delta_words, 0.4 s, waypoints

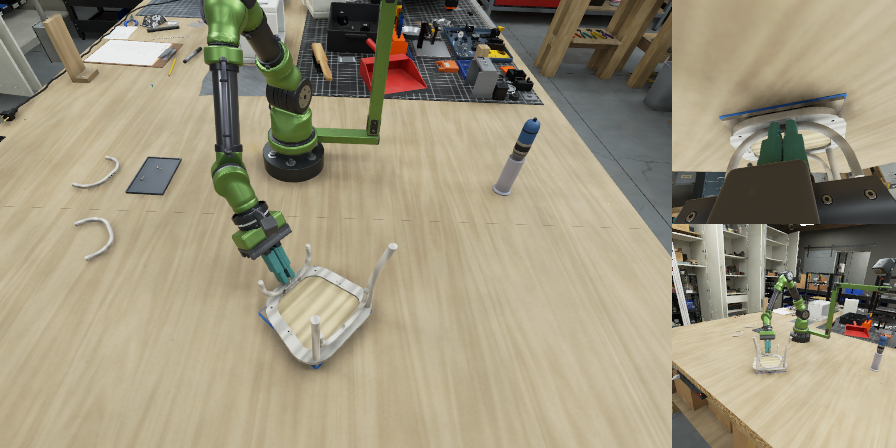R -82 610 422, 42 83 -37, 67 -1 74, 6. Camera 656, 3 73 68, 100 -3 0

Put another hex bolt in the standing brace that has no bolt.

R right 1 down 2 tipaway 0 close 6
